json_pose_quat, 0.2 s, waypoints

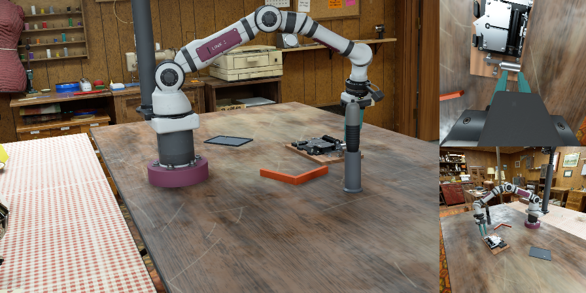R 512 -77 63, 0 19 -98, 100 9 1, 22. Camera -315 -1402 450, 29 92 -25, 95 -32 -7
{"arm": {"position": [0.512, -0.077, 0.063], "rotation": [0.067, -0.671, -0.735, -0.070], "gripper": 0.022}}

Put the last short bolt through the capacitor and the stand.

{"arm": {"position": [0.471, -0.004, 0.089], "rotation": [0.064, -0.701, -0.708, -0.056]}}
